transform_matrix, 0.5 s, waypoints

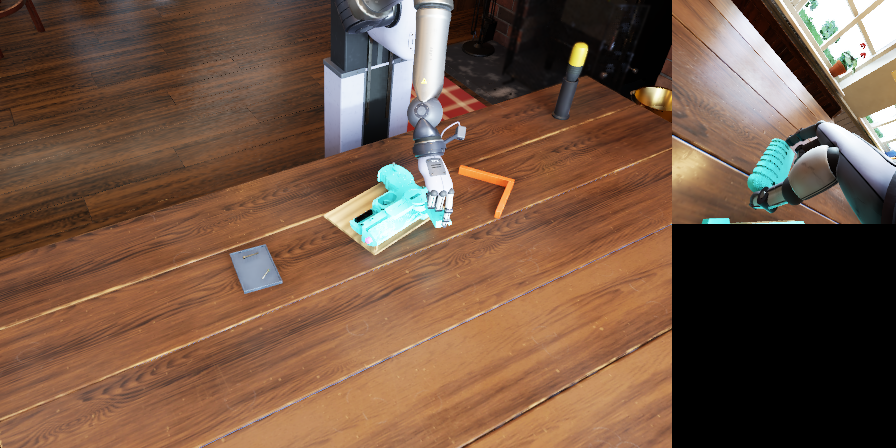R 568 -274 86, 6 -4 -100, 95 -30 7, 45, tips 12 -1 105, 13 75 106, 6 38 53, -8 36 47. Base. Camera 1262 -931 884, -64 38 -67, 51 86 1
matrix: 0.302 0.951 0.063 0.568 0.953 -0.300 -0.038 -0.274 -0.018 0.072 -0.997 0.086; gripper: 0.045; thumb: 0.012 -0.001 0.105; index: 0.013 0.075 0.106; middle: 0.006 0.038 0.053; ring: -0.008 0.036 0.047
base: 0.000 0.000 0.000

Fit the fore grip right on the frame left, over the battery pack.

matrix: -0.315 0.946 0.081 0.531 0.949 0.315 0.003 -0.308 -0.022 0.078 -0.997 0.086; gripper: 0.030; thumb: 0.012 0.008 0.106; index: 0.013 0.067 0.106
